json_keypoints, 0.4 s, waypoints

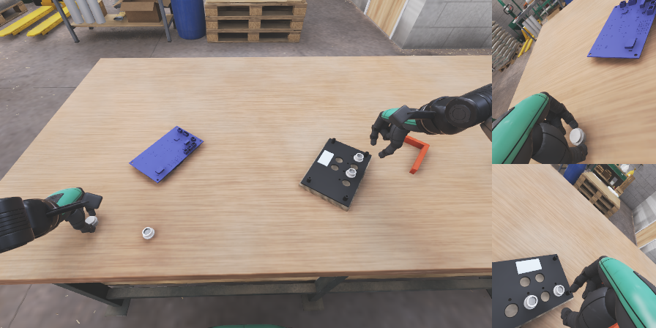R 529 -339 113, 0 0 -100, 100 8 0, 14, tips 15 26 124, 16 68 125, 6 43 74, -10 40 66, -22 40 60. L 397 356 18, 0 0 -100, -94 -35 0, 14, tips 15 -26 125, 15 -67 126, 7 -43 74, -10 -40 66, -21 -39 59. Base. Head -1 42. Camera 143 -2 516, 64 -2 -77, -2 -100 0
{"right": {"points": [529.1, -339.5, 232.9, 511.9, -340.6, 112.9, 546.3, -337.7, 112.9], "thumb": [14.9, 26.3, 123.9], "index": [15.5, 68.1, 125.5], "middle": [6.2, 43.4, 74.4], "ring": [-10.0, 40.2, 65.7], "little": [-21.5, 39.5, 59.7]}, "left": {"points": [396.7, 355.7, 137.9, 381.1, 349.8, 17.8, 413.2, 361.6, 17.9], "thumb": [15.2, -26.0, 124.7], "index": [15.2, -67.3, 125.8], "middle": [6.7, -43.1, 73.9], "ring": [-10.0, -40.0, 65.7], "little": [-21.3, -38.7, 59.1]}, "base": [0.0, 0.0, 0.000], "head": [-0.024, 0.732]}

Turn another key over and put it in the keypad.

{"right": {"points": [529.1, -339.5, 232.4, 511.8, -340.5, 112.4, 546.4, -337.6, 112.4], "thumb": [14.8, 25.5, 124.0], "index": [15.4, 66.9, 125.4], "middle": [6.1, 43.6, 74.6], "ring": [-10.0, 40.2, 65.6], "little": [-21.4, 39.5, 59.8]}, "left": {"points": [397.3, 355.9, 137.9, 387.7, 352.4, 17.9, 406.6, 359.2, 17.9], "thumb": [15.3, -32.6, 123.5], "index": [15.6, -58.3, 124.2], "middle": [6.7, -43.1, 72.5], "little": [-21.3, -39.2, 58.2]}}
